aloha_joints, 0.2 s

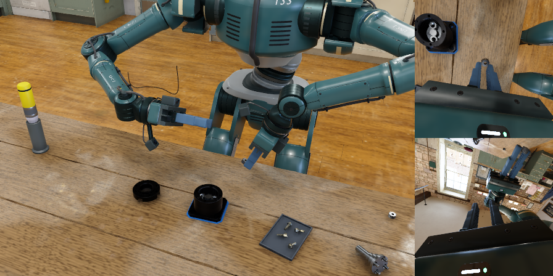R joints 45 52 -66 107 -23 40 -128, 405 -35 201, 0 100 0, -87 0 -50, 24. L joints 95 41 -119 124 -98 44 -13, 344 68 76, 0 -40 -92, -100 7 -3, 13. Torso joints 361. Base. Camera 1140 262 676, -78 -31 -55, -37 93 1
[1.658, 0.722, -2.070, 2.157, -1.706, 0.766, -0.227, 0.12, 0.782, 0.905, -1.152, 1.863, -0.403, 0.695, -2.233, 0.22, 0.361, 0.000, 0.000, 0.000]

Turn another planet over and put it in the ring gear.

[1.610, 0.809, -2.027, 2.133, -1.598, 0.645, -0.468, 0.07, 0.782, 0.905, -1.152, 1.863, -0.403, 0.695, -2.232, 0.22, 0.361, 0.000, 0.000, 0.000]
